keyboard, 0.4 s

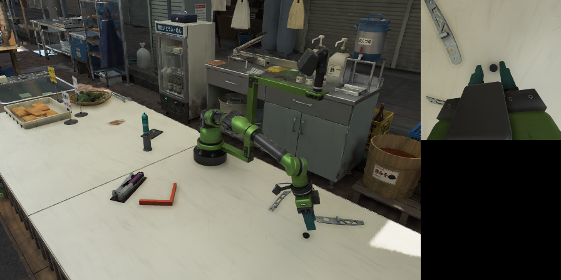R 349 719 821, 33 94 -10, -28 0 -96, 38. Camera 785, 0 45 89, 100 -1 0

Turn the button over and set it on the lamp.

> d2 f3
